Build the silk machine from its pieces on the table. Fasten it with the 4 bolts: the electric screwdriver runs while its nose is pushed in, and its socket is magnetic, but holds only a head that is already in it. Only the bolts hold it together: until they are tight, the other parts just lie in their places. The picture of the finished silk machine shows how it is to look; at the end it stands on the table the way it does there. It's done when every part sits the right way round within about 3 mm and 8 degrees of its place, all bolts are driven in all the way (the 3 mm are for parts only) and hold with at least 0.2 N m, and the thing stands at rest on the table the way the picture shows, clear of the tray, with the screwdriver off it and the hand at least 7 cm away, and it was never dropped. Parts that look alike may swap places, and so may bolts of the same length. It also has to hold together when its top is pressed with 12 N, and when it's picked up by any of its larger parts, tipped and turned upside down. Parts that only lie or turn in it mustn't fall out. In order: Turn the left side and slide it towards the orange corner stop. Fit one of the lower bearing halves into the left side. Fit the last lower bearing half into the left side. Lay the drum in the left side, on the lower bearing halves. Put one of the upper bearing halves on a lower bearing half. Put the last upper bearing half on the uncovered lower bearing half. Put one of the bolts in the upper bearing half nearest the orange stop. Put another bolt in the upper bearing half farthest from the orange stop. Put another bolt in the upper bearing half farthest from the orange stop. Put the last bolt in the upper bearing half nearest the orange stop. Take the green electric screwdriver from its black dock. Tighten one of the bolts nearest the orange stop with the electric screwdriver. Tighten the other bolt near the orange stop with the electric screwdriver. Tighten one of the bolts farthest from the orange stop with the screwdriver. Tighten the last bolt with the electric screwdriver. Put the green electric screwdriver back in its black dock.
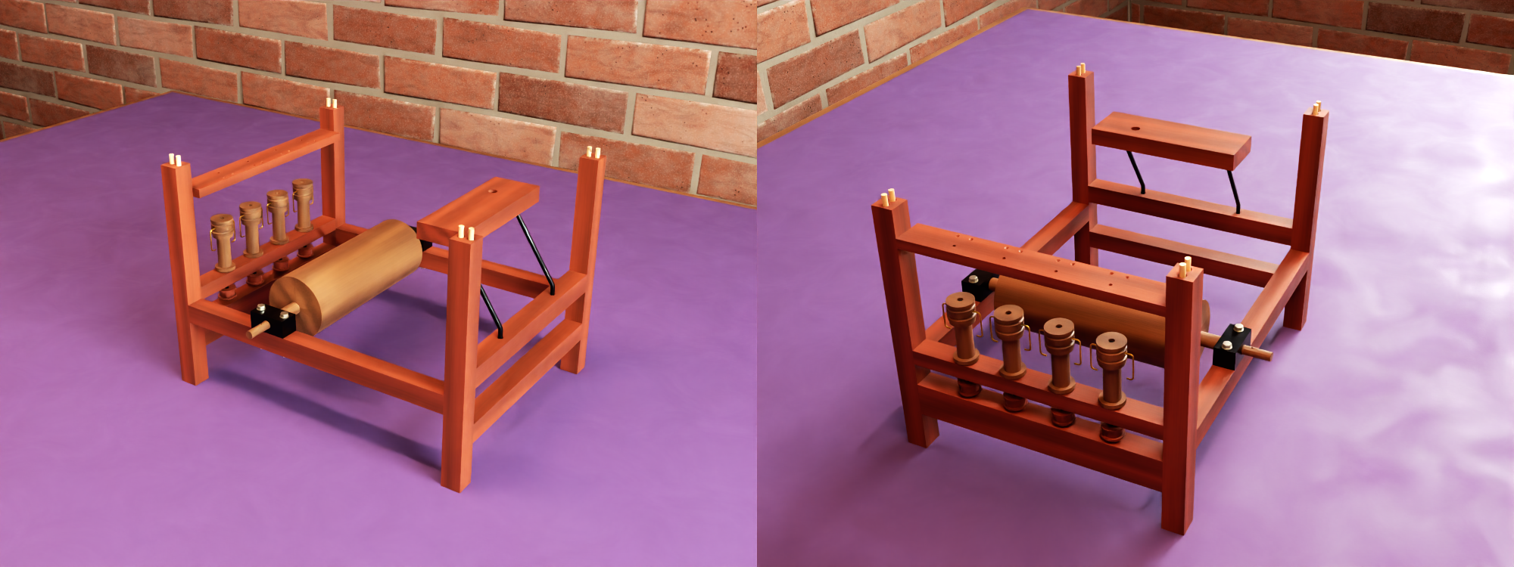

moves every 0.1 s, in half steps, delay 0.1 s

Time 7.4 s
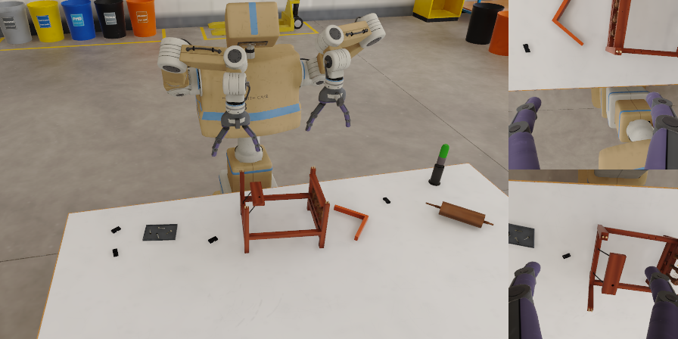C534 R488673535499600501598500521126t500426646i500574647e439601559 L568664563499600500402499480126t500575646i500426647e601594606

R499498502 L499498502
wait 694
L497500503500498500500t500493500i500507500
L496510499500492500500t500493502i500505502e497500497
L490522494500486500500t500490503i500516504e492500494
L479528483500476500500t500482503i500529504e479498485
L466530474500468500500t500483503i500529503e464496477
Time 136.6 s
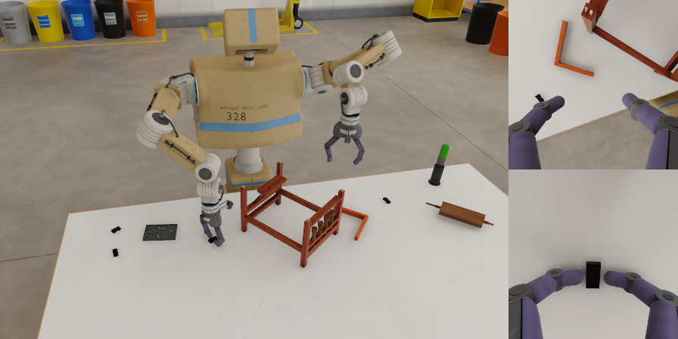C534 R467748506500600501559500419020t500482630i500519631e426645522 L580686541499600500401499516072t500544646i500456647e610603585

Rt500503500i500495500
Rt500499500i500495500
Rt500500499i500496498
Rt500504496i500491494
Rt500509494i500487491
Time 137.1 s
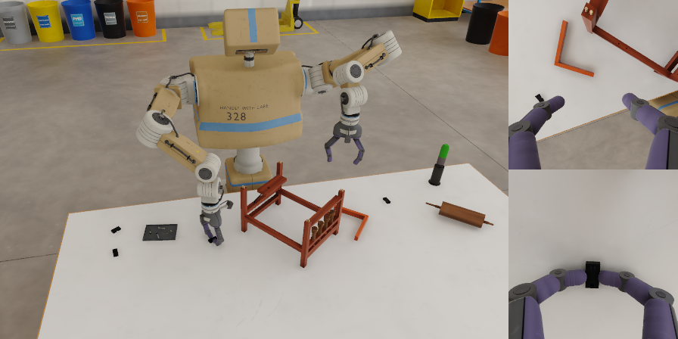C534 R467748505500600501559500419012t500485630i500513631e426645522 L580686541499600500401499516072t500544646i500456647e610603585

hold
Rt500510495i500486492
hold
R501496502
R501494502
Ri500485492
R499488502
R499480502
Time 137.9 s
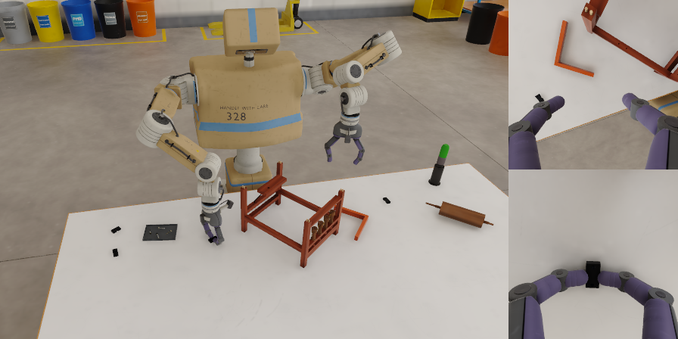C534 R467747506500600501559500419010t500486629i500513630e426645522 L580686541499600500401499516072t500544646i500456647e610603585

R498472501e504478501
R500466500i500485491 Le497502497
R501474502
hold
R500492500
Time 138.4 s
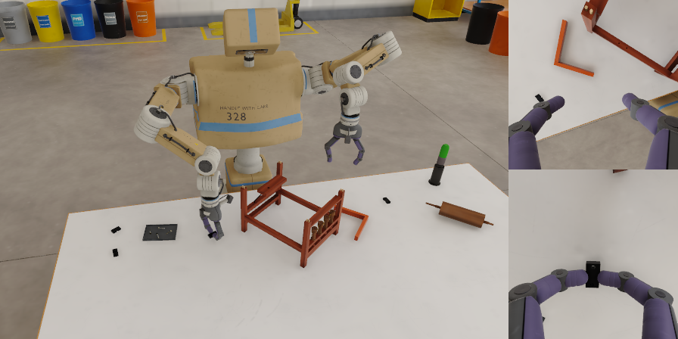C534 R467741505501600500559500419010t500486630i500513630e425641522 L580686541499600500401499516072t500544646i500456647e610603585

hold
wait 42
Lt500503501i500497501
Lt500511502i500489502
Lt500518502i500479501
Lt500525500i500477500
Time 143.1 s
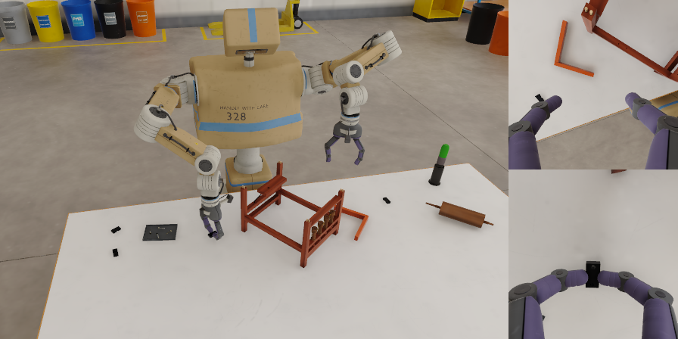C534 R467741505500600501559500419010t500486630i500513630e425641522 L580686541499600500401499516085t500552648i500450648e610603585

Lt500516499i500480498
Lt500510498
Lt500506498
Ri500485490 Lt500504499
Lt500501500
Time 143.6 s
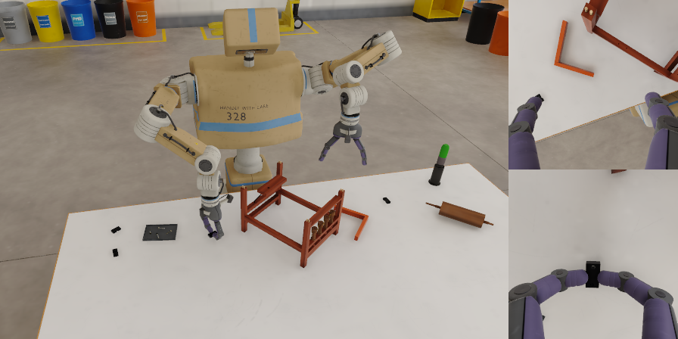C534 R467741505500600501559500419010t500486630i500513630e425641522 L580686541499600500401499516126t500575646i500426647e610603585

Lt500499500
hold
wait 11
Rt500509495
hold
hold
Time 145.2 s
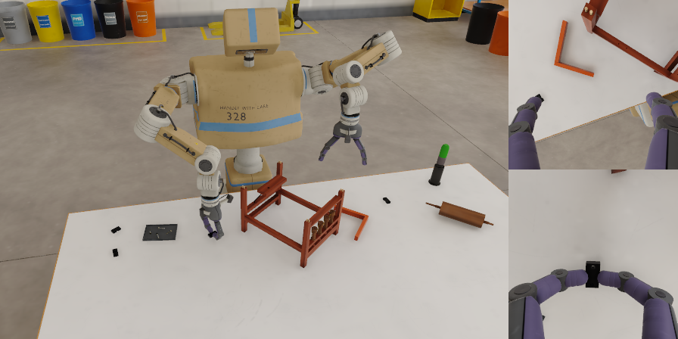C534 R467741505500600501559500419010t500486630i500512630e425641522 L580686541499600500401499516126t500574646i500426647e610603585

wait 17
R499492502 L499496502499500502500t500492500i500508500
R499476502502498493500e486484502 L496490501498502507500t500488500i500512500
R499458504502496485500 L494484500496504516500t500488500i500511500
R501440504504494476500 L485482498494506524500t500491500i500510500
R505430505506494469500i500485491 L480482495492508531500t500493500i500511500
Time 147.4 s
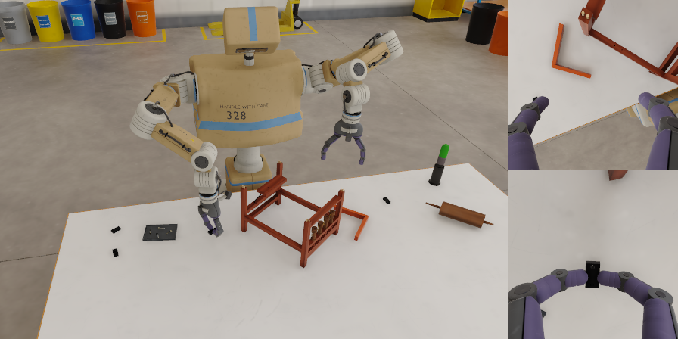C534 R467736506506600502560498420010t500486630i500512630e421637522 L579684541493600499402494518109t500563646i500437647e613603587

R512424505507492465500 L474484491491510534500t500495500i500511500
R517422508506492463500 L472490489489510534500t500495500i500510500
R523424508506492463500e444486524 L472494489489508536500t500494500i500511498
R529428508505492465500 L473496491489508534500t500493500i500511495
R534430511505492465500 L472496489489508534500t500492500i500512489
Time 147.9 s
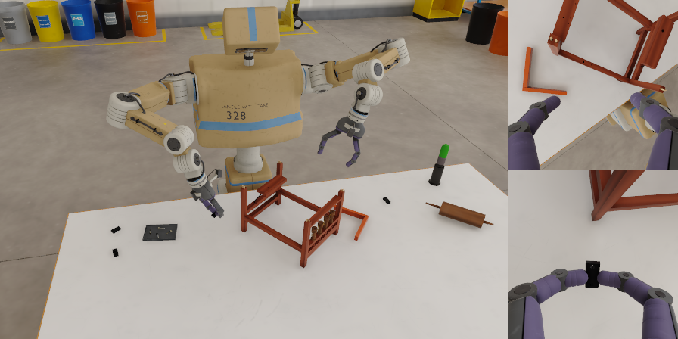C534 R472717507536593508562482424009t500486630i500512630e402632528 L572681538463593492410466527085t500553646i500452647e623612593

R539432512504492463500 L470494490488508537500t500492498i500512486
R544436515504492462500 L472496489487508535500t500492495i500511489
R551438517504494462500 L470498490485506535500t500492492i500503494
R552444516502494464500 L470498488485506535500t500491489i500503497
R555446518502494462500 L470498488485506535500t500489488i500502499
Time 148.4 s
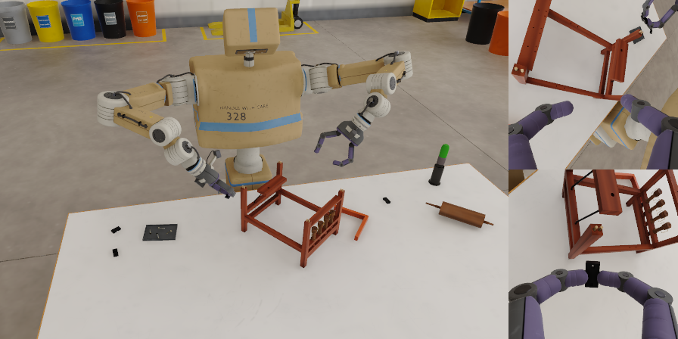C534 R484699510564576514559464427009t500486630i500512630e393634532 L563681534435575486427444539054t500540642i500470632e631624598

R557452517502494462500e494524500 L470500488485506535500t500491492
R557456519502496462500 L468502490485504535500t500495500i500504499e511542501
R560460521500496463500e504536493 L468502490485504535500t500498505i500512496
R564462521499496461500 L468500490483504536500t500492500i500520491
R564472521501496460500 L470504490485502533500t500489495i500519491e502546491
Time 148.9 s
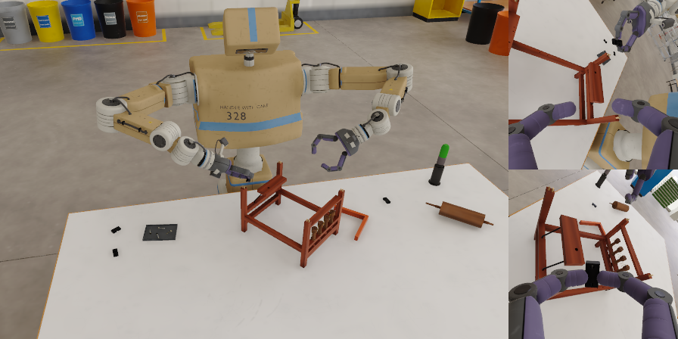C534 R501685515585550518547447430009t500486630i500512630e392640532 L554680530414548482450430551037t500529634i500475629e634636599

R568470520499498461500t500510494 L468500490483502534500t500499496i500494504
R571478522500498463500 L467502493483502534500t500506498i500484507
R572486521500500463500 L467502493483502536500t500507500
R572494519498500463500 L466502491483500534500
R564504519499500467500 L467502493485500529500
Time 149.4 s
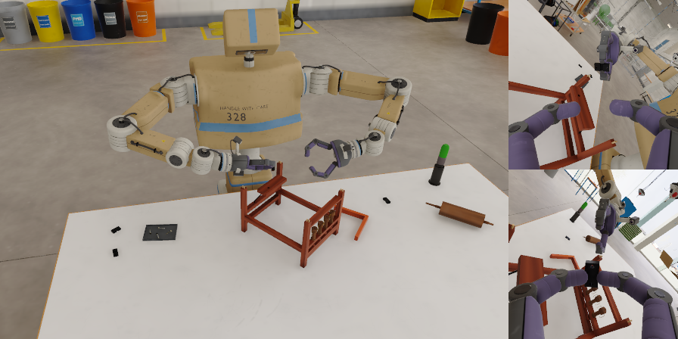C534 R520679520596518521528434430009t500486630i500512630e400655528 L546681527404516479474427564035t500527630i500476630e634649595

R552510516499500475500e550552494 L465500495491500521500
R534512511500502485500 L470498496495500512500
R517506508 L481498499
hold
hold
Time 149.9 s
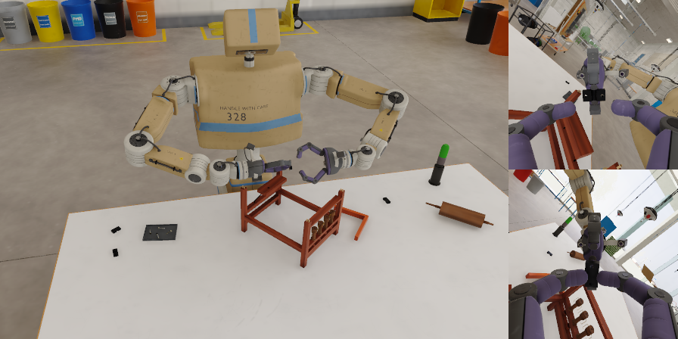C534 R532680523598500521515430431009t500486630i500512630e410666527 L539681524402499479486429569039t500528630i500473630e630657590

hold
hold
hold
Ri500486492
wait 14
Rt500510493 L497496503
L488496501501504496500
L479496500504510493500
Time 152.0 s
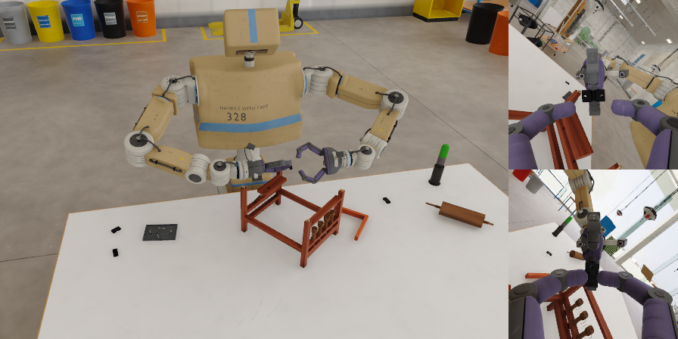C534 R532680524598500521515430431009t500486630i500512630e410666527 L538681525402499479486429569039t500528630i500473630e631657590

L474498497504512493500
L474498497502512493500
Ri500487492 L477496498
L484496501
hold
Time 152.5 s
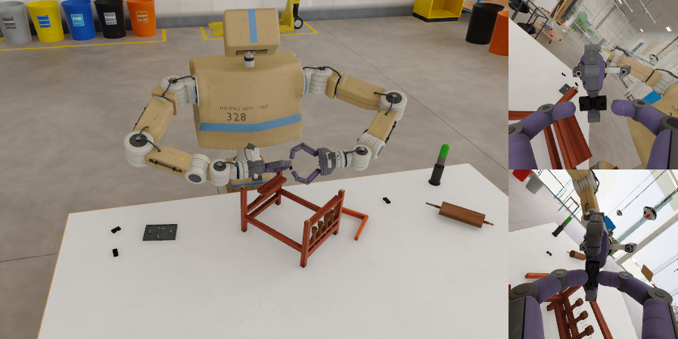C534 R532681523598500521515430431009t500486630i500512630e410666527 L532681524401505488488428569039t500528630i500473630e627655584

hold
L498498501
Lt500493500i500511500
hold
Li500505500
Lt500502500
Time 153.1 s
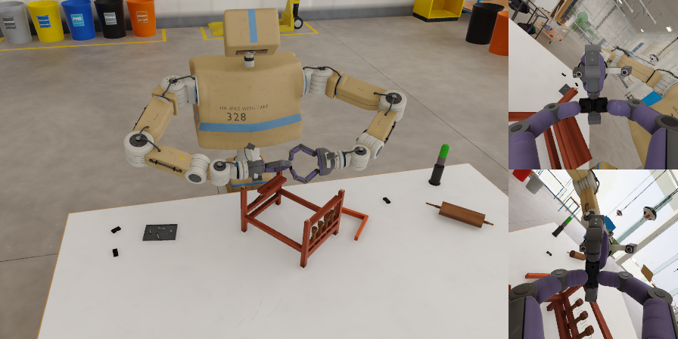C534 R532680524598500521515430431009t500486630i500512630e410666527 L532681523401505488488428569028t500523630i500479631e627655583

Lt500499498i500507496
Lt500494496i500513493
Lt500491495i500517491
Lt500492497i500514493
Lt500491497i500516493
hold
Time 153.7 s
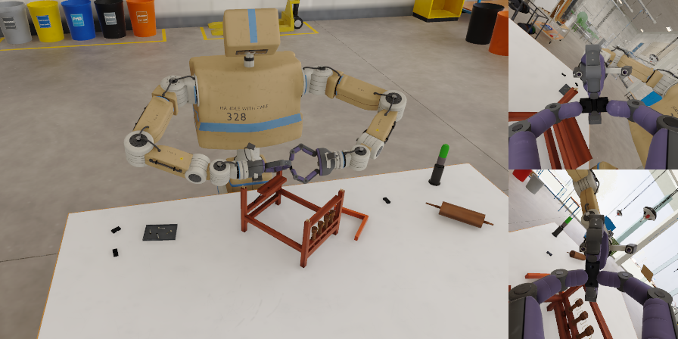C534 R532680524598500521515430431009t500486630i500512630e410666527 L532681523401505488488428569026t500523629i500480630e627655583

Lt500491496
Ri500487493 Li500517492
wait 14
Rt500505497i500493497
Rt500499500i500499500
Rt500498500i500502500
Rt500496500i500505500
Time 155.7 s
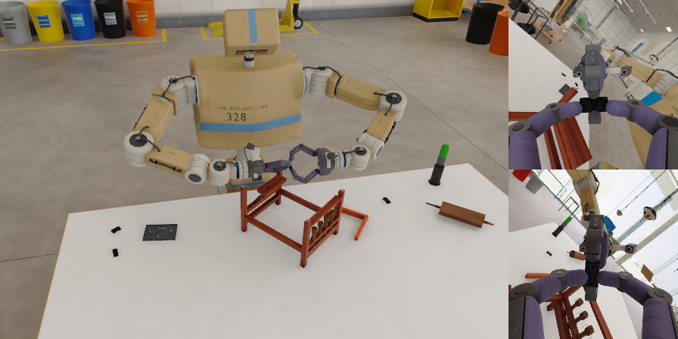C534 R532680524598500521515430431009t500485630i500512630e410666527 L532681524401505488488428569026t500522629i500480630e627655583

Rt500495500
Ri500504500 L499498502502500499500
Rt500499500 Lt500490495
Ri500502500 L499498502500500500500
Rt500501500
hold
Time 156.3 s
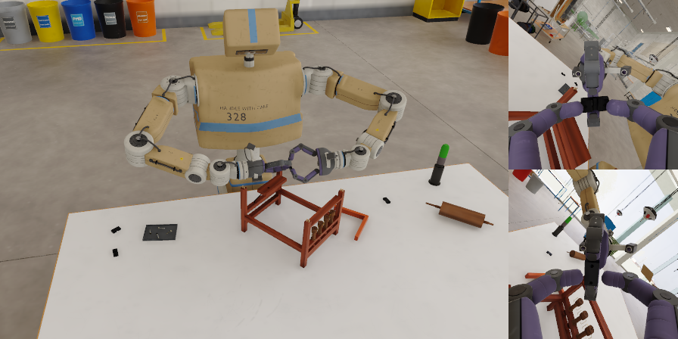C534 R532680523598500521515430431020t500481630i500517630e410666527 L532681524401505488488428568025t500523630i500481630e627655583

R496498501
R492498500
R483498499 Lt500490494i500515492
R472496496
R463496494
R461496494499498498500
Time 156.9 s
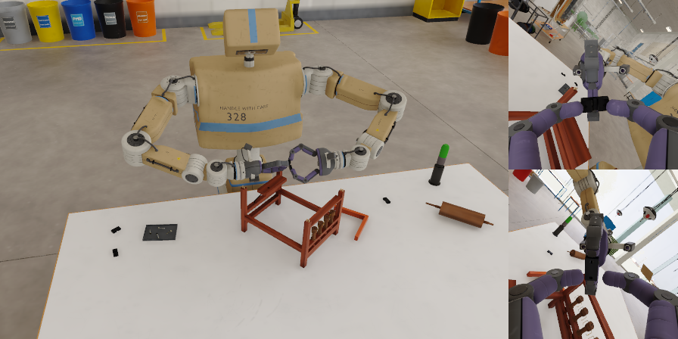C534 R529681522598501521515430431020t500481630i500518630e407666528 L532681524401505488488428568025t500523630i500481630e627655583

R467498495
hold
R496498501
hold
hold
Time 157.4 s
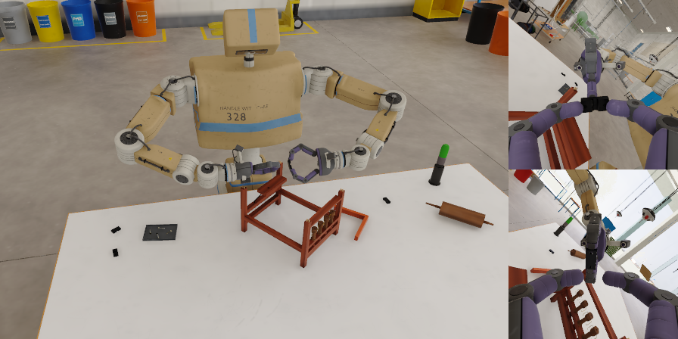C534 R523681521598500521515429431020t500481630i500518630e402666529 L532681524401505488488428568025t500523630i500481630e627655583

hold
hold
Li500515493
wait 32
Li500514494
hold
hold
Lt500490494
hold
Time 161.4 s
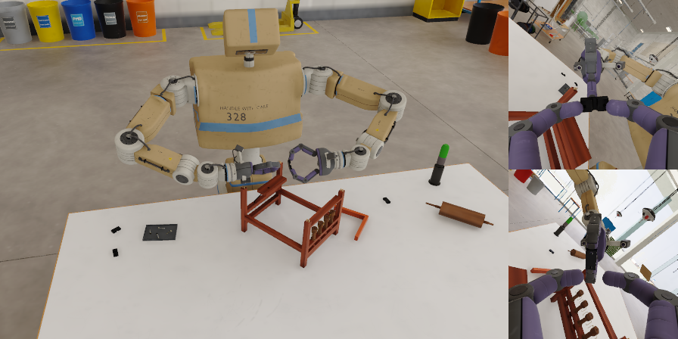C534 R523681521598500521515429431020t500481630i500518630e402666529 L532681524401505488488428568025t500522630i500481631e627655583

hold
hold
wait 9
R497496503499500502500 L502496501499500498500
R486496502498500507500 L512496505502500493500
R475496499495500512500 L521496509504500486500
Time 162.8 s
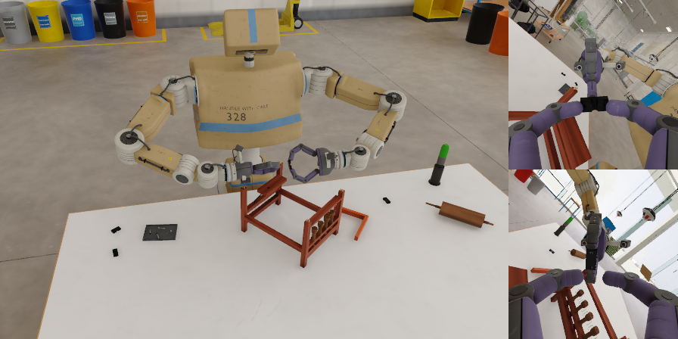C534 R523680521598501521516429431020t500481630i500518630e402665529 L532681524401505488488428568025t500522630i500481631e627655583

R462494498491500521500 L529500508506502477500
R456494498489500528500e469434502 L536504509510502470500
R452494499488498532500 L538508510511500466500
R450492500487498535500 L539514512511500464500
R452492499487496535500 L534518509511502464500e492444494
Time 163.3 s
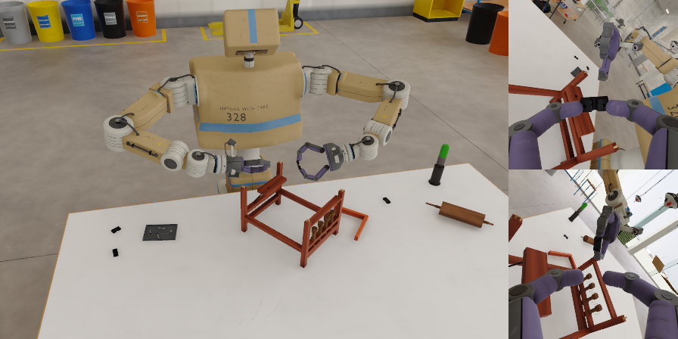C534 R513680520595522520530429437020t500481630i500518630e394652530 L541683526404527489472427563025t500522630i500481631e630645587

R451492497488496537500 L531522508510502462500
R451494497488496537500 L527526507509502460500
R451496497487496535500 L525532507508500462500
R453494497487496535500 L523532508506500463500
R452494499488496537500 L523534508504502462500t500491495
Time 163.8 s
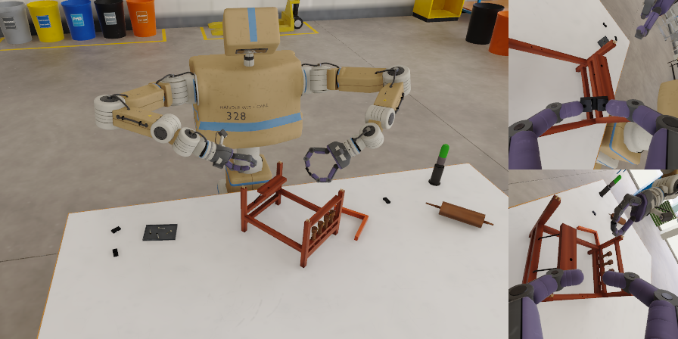C534 R499680519583553518554435446020t500481630i500518630e390635533 L550691527419558493449435557025t500522630i500481631e627632586

R451494502488496537500 L521536507504504462500
R453494503489494534500 L516536506504504462500
R456494500489494536500 L512536505504504462500
R456496500489494536500 L510540506502506462500
R455496502489494536500 L507540504502508462500
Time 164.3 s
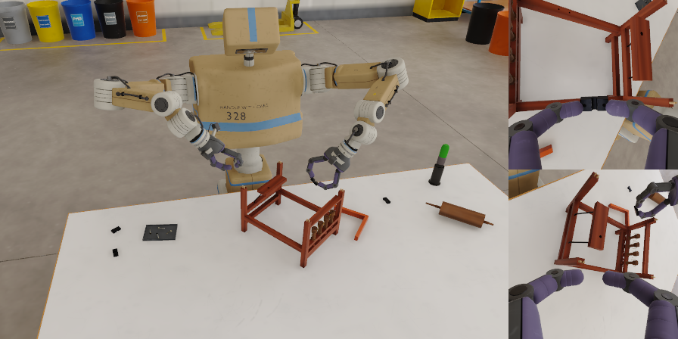C534 R486680518561578513574450455020t500481630i500518630e393622536 L556702529444583498431454556025t500522630i500481631e620623579

R455498502490494538500 L505540505502508462500
R455500502490494538500 L503540503502508462500
R455500502491494536500e542452509 L503542503502508462500
R457504502491494536500 L501542502500510465500e423494455
R457506504491494536500 L499540502501510468500
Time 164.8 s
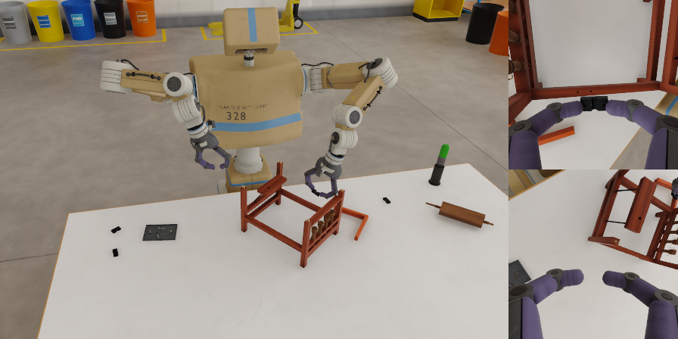C534 R472680517531595507589473463020t500481630i500518630e400609538 L558715529475597504424478561025t500522630i500481631e604619567

R459510503491494536500 L499534504502506477500
R463514502493494533500 L501526504501502487500
R478520502494496524500 L501514502500502494500t500492495
R492524502498498515500
R498516501
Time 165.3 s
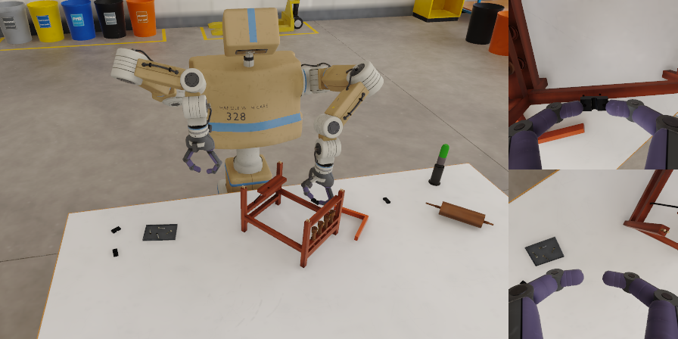C534 R461684517503600501595498468020t500481630i500518630e411603539 L558723529494600506424491565025t500522630i500481631e592620560

hold
hold
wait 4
Li500514492
hold
hold
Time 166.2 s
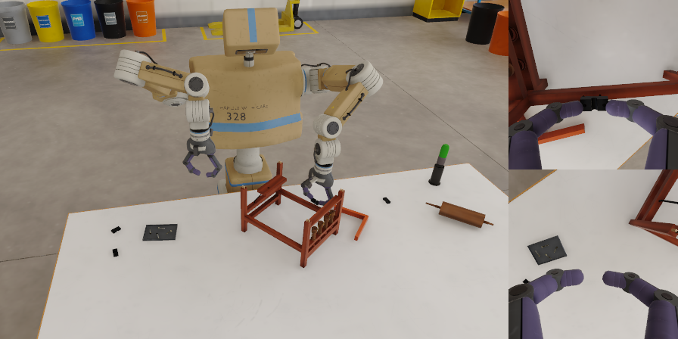C534 R461686517500600501595500469020t500481630i500518630e412603538 L558723529494600506425491565025t500522629i500481631e591620560

Lt500491496
hold
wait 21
Lt500492496
hold
L501502504497500497500
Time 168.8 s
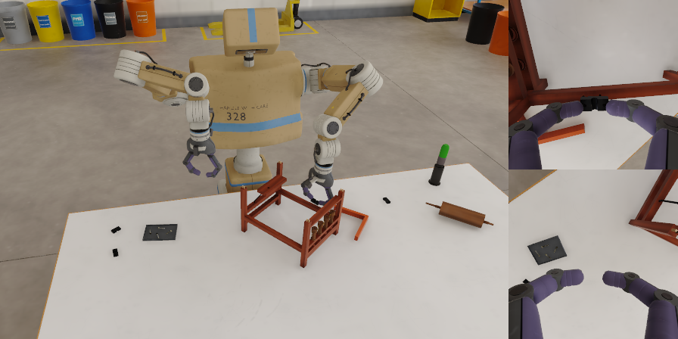C534 R461686517500600501595500469020t500481630i500518630e412603538 L558723529494600506425491565025t500522630i500481631e591620560

L501506504494500493500
L501512504492500492500t500491496i500514492e496514493
L501514504489500491500
L501512504492498492500
L501508502
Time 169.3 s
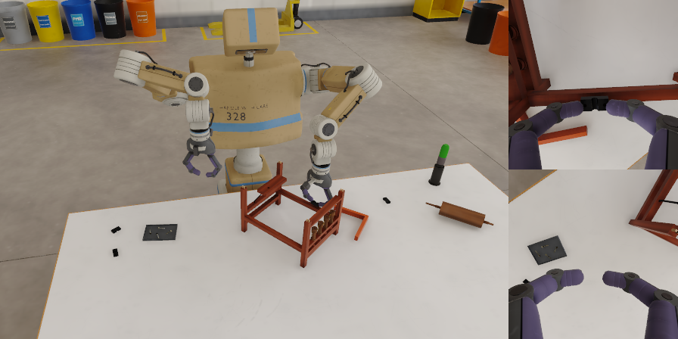C534 R461686517500600501595500469020t500481630i500518630e412603538 L559726529500600500424499565025t500523630i500481631e591622559

L500504500499500498500
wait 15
Lt500491495
hold
L502496501
L502496501502500501500
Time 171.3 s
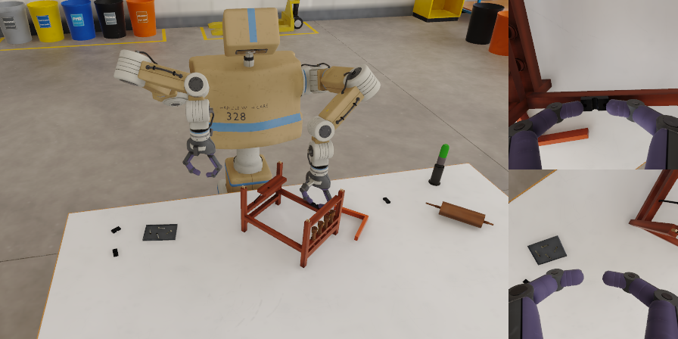C534 R461686517500600501595500469020t500481630i500518630e412603538 L559728529502600499424502565025t500523630i500481631e589622558

hold
L501498502500500500500
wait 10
Lt500493497i500511495
Lt500498499i500504499
Lt500501500i500499500
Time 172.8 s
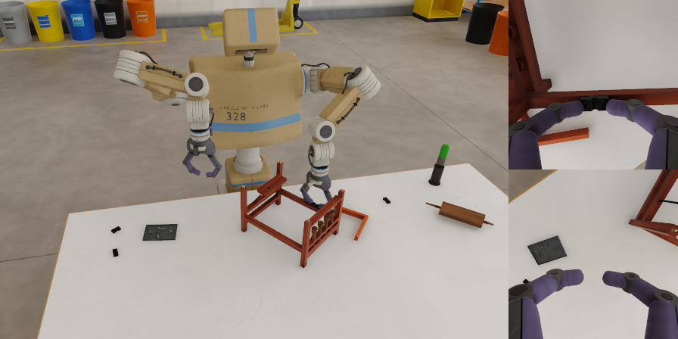C534 R461686517500600501595500469020t500481630i500518630e412603538 L559728529501600500424501565025t500523630i500481631e589623558

Lt500503500i500497500
Lt500506501i500494500
Lt500504500i500494500
Lt500501500
hold
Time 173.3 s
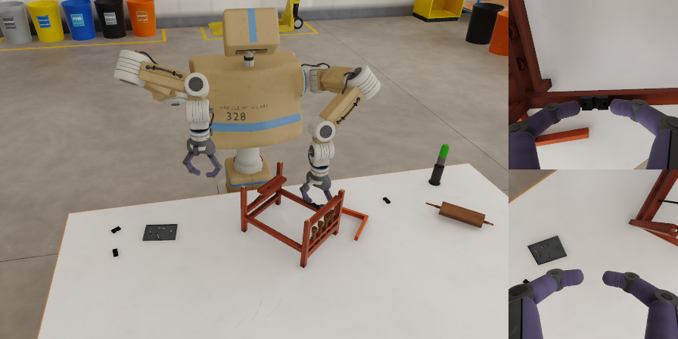C534 R461686517500600501595500469020t500481630i500518630e412603538 L559728529501600500424501565034t500527631i500477631e589623558

hold
Lt500499500
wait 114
R499496504 L501496504i500501500
R491486507e497486511 L501484504500498500500t500497499i500504499
R482472509e491474526 L501470504500494500500t500496498i500507497
R459468516498500501500 L505466511500484500500t500493498i500510496
